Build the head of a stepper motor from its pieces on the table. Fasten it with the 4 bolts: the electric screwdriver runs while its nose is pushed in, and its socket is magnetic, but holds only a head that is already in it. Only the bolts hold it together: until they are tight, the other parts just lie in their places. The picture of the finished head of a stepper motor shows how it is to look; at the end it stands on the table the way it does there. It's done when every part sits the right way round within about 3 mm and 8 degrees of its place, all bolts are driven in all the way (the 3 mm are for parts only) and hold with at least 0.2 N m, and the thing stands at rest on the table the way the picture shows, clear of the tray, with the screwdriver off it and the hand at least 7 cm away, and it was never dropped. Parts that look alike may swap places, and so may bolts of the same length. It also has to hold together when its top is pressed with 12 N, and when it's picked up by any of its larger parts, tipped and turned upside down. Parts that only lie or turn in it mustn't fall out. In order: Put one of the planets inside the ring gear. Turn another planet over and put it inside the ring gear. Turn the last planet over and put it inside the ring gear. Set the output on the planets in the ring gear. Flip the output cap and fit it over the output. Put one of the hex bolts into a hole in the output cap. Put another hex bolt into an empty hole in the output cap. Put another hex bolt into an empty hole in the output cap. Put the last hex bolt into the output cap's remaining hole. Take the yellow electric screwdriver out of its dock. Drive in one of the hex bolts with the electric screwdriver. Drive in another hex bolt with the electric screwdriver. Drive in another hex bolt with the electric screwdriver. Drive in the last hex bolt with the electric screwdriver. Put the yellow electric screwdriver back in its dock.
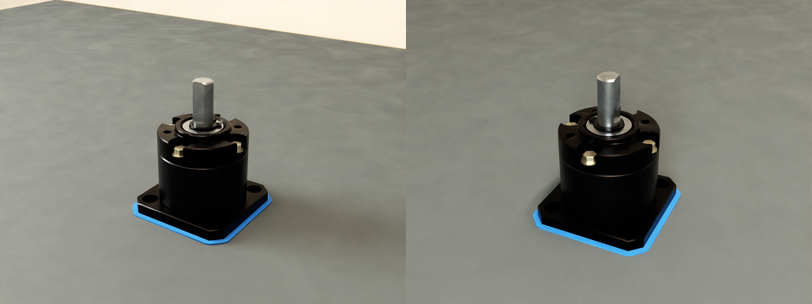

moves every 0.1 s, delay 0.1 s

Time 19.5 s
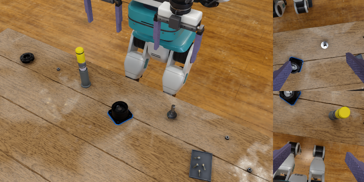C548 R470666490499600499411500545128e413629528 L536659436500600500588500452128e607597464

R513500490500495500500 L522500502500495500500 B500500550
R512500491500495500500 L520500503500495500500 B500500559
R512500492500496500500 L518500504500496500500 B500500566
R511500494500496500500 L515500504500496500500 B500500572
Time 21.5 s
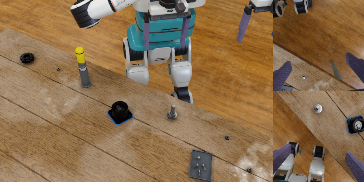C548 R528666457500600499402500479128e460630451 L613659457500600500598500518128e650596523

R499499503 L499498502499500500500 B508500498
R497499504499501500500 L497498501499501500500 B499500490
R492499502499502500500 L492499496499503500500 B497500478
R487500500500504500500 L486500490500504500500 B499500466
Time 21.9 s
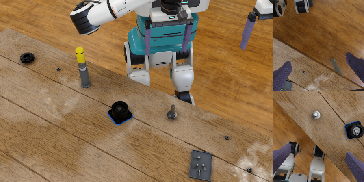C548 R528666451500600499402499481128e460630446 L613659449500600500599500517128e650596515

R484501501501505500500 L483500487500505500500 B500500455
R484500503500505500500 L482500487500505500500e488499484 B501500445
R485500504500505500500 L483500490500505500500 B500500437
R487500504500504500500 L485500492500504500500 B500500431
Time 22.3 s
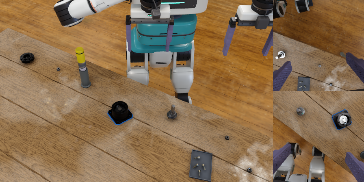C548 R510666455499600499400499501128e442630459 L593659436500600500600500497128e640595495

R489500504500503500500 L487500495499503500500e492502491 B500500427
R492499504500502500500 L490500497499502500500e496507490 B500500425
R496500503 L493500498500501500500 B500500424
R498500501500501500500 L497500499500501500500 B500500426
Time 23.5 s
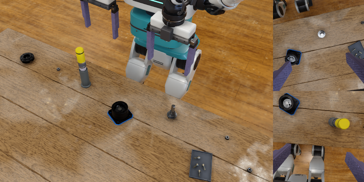C548 R467666481499600500415499552128e412630520 L528659422500600500583500445128e600596446

R510500489500496500500 L519500499500495500500
R507500493499497500500 L512500500
R503500497 L505500500500499500500
hold
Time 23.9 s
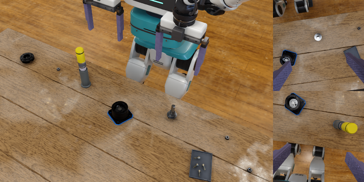C548 R471666477499600500412499547128e415629516 L536659421500600500587500450128e607597447

hold
hold
L500500500
L501500500
L500500500
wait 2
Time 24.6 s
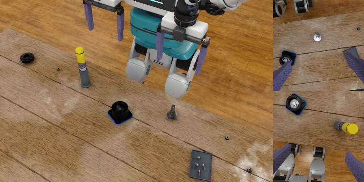C548 R471666477499600499412500547128e415629516 L536659422500600500587500450128e607597448

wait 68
L502499498500499500500
L505498495499497500500
L509497491498494501500
L513495487498492501500e509498506
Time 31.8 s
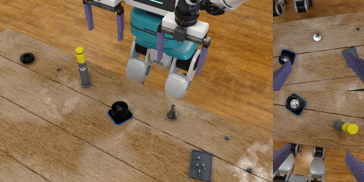C548 R471666477499600499412500547128e415629516 L537659420500600499588500452128e608597448

L517493483497489501500
L521492480497487502500e514498509
L527492477496484503500
L533491474496482503500e519500513
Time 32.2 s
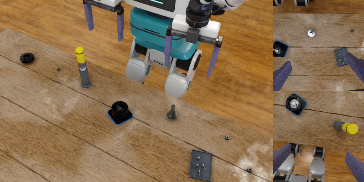C548 R471666477499600499412500547128e415629516 L545656413498600496594501467128e613597451

L537491474496480503500
L542490474496478504500e522503515
L547492474497477504500e524504516
L551495475497476505500e524507516
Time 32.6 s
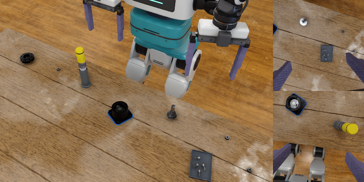C548 R471666477499600499412500547128e415629516 L561652402494599488600505496128e623598457

L555499478497474506500e526510517
L558502480498473506500e526514517
L559507483500473507500e524516515
L558514486501473508500
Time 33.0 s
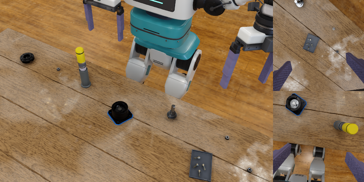C548 R471666477499600499412500547128e415629516 L585651392491598482593515534128e634603464

L557520488502473508500e523523512
L554526491504474508500
L548531494505475508500e517525508
L542538496506476507500
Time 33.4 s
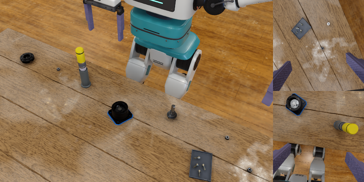C548 R471666477499600499412500547128e415629516 L610659387485597480569525568128e644614469

L536543497507477507500e512530503
L528546498507479507500e510532499
L520548498508481506500e506531496
L512548498509483505500e502529492
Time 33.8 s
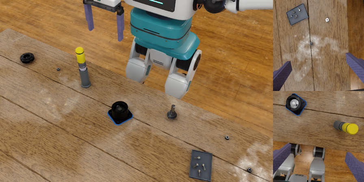C548 R471666477499600499412500547128e415629516 L626678386478596483538524590128e650627471

L505548498509484503500e499529489
L499545497509486502500
L495542496509488501500
L491538495508490500500
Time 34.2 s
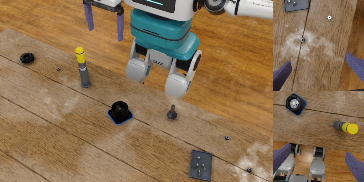C548 R471666477499600499412500547128e415630516 L629699385475596491513513598128e650639466

L489533493507491499500e490517483
L488528492506492497500e488510483
Re500500500 L487524491504494496500e487507483
L488520490504495495500e487506483
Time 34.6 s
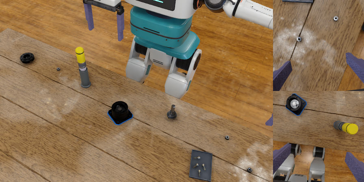C548 R471666476499600499412500547128e415628516 L625713382477597499499501600128e645647458

L488513488503494494500
L490508487502494493500e486498483
L493507489501495494500
L495502488500496494500e489496488
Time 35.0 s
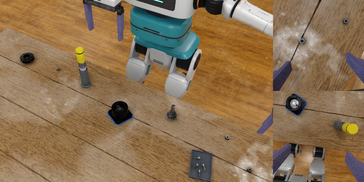C548 R471666477499600499412500547128e415629516 L620721378485599502491496600128e639649451

L496501490500497494500
L498498489499497494500e490494490
L499498491499497495500
L499497492499498496500
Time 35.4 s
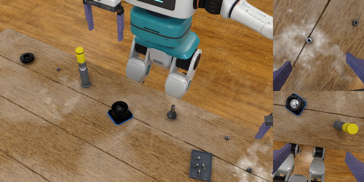C548 R471666477499600499412500547128e415629516 L618721373493600502485497599128e634648446

L500498493499498496500e494496494
Re502503500 L500497494499499497500
L501497496499499498500e497496497
Re501502500
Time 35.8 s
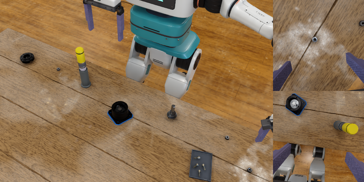C548 R471666477499600499412500547128e415629516 L618720369499600500482500598128e631647443

Le499495499
Re501503500
Le499496499
Re501502500
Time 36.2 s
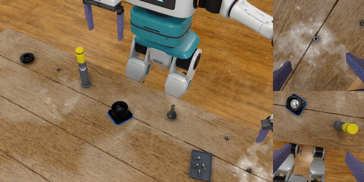C548 R471666476499600499412500547128e415629516 L618719369500600500481500598128e631646443

Le499497499
L500501500500500499460
L500504499500500500460
L501512501501500500460
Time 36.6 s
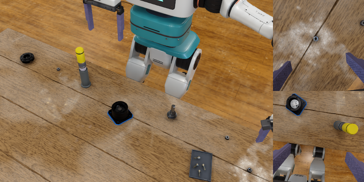C548 R471666476499600499412500547128e415628516 L618719369500600500481500598128e631645443

L500517500500500500460
L500520500500501500460
L500519500500500500460
L499515500500500500460
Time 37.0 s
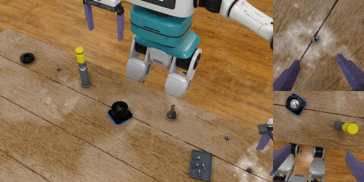C548 R471666477499600499412500547128e415628516 L618726369500600501482500598088e630647442

L499509500500500500463
hold
hold
hold
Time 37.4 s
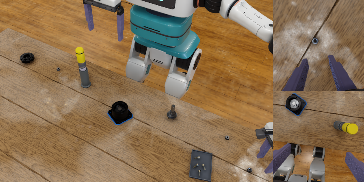C548 R471666477499600499412500547128e415628516 L618730369500600501481499598048e629649442

hold
hold
hold
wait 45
L499500499500504500500
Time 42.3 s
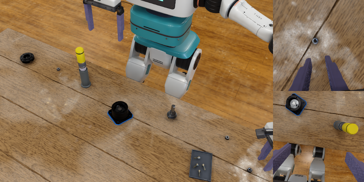C548 R471666477499600499412500547128e415628516 L618730369500600501481499598032e629649442

L497501498500510500500
L494501496500519500500
L491502495500527500500
L489503493500535500500
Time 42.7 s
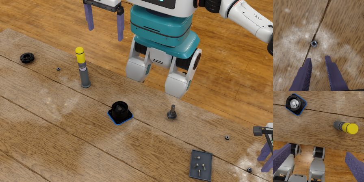C548 R471666477499600499412500547128e415628516 L616731368500600501503499600032e628649441

L487503492499541500500
L488503493499539500500
L490503494500534500500e490499494
L493503496500526500500
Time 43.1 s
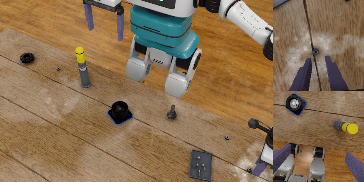C548 R471666477499600499412500547128e415628516 L611732365500600500557500582032e624651438

L495503498500517500500
L498503500500509500500
hold
hold
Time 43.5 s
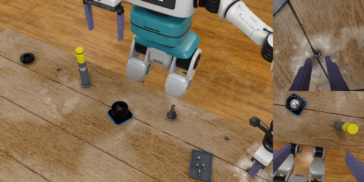C548 R471666477499600499412500547128e415628516 L609733364500600500574500568032e622651437

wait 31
L500500500500500500490
L500501500
L500502499
L499505499
L499507499
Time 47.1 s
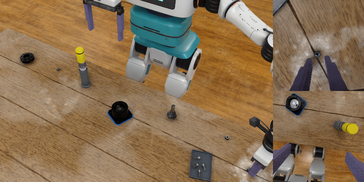C548 R471666477499600499412500547128e415628516 L609734364500600500574500568022e622651437

L500506500500499500500
L500504500
hold
L500501499
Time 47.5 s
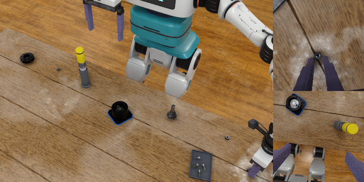C548 R471666477499600499412500547128e415628516 L609736364500600500573500568022e621652436

hold
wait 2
L500500500500500500497
L500500500500500500508
hold
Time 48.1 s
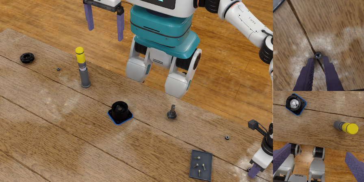C548 R471666477499600499412500547128e415628516 L609736363500600500573500568022e620652436

hold
L500500500500500500497
hold
hold
hold
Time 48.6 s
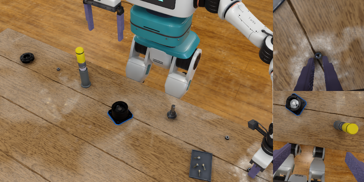C548 R471666477499600499412500547128e415628516 L609736363500600500573500568016e620652436

L500500500500500500497
hold
L500500500500500500497
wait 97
R498501501500501500493 L500499500500500500495
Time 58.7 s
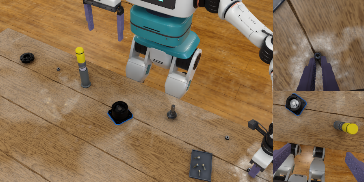C548 R471666477499600499412500547128e415628516 L609736363500600500573500568013e620652436

R494503503500504500500e495497508 L500497500
R487506506500508500500e490493517 L499492501
R479508509500513500504e486490527 L497486503500502500500
R470511512500518500493e483488537 L492481506500504500500
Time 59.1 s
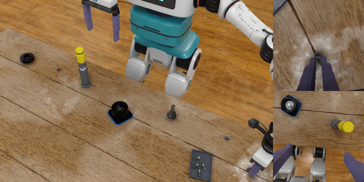C548 R467668478499600499416499555121e412627520 L608734364500600500573500568013e621651437

R464514516500522500500e482492544 L484478509500507500500
R460516519500524500500 L476476513500511500500
R457516520500525500493 L468478516501514500500
R456516520500525500500 L462480519501516500500
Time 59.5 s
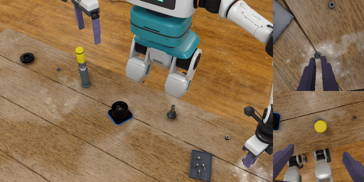C548 R451674485499600499440500580109e404625537 L600724368500600499582500558013e625648439

R456517519500525500493e490512542 L458485522501518500500
R457519518501525500500 L456489524500518500500
R459521517500525501493 L455492525501518501500
R461524516500525501500 L455494524501518501500
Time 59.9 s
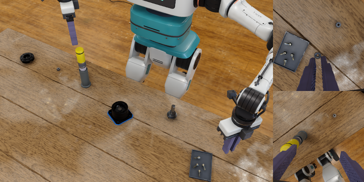C548 R433682493499600500474500597095e399631556 L581718378501600499594500534013e626645439

R463526515500525501493 L454495524501517500500
R465530515500525500500 L455497525501517500500e485498491
R466533516500525500493 L454497524500518500500
R469535516500525501500 L454497525500518501500
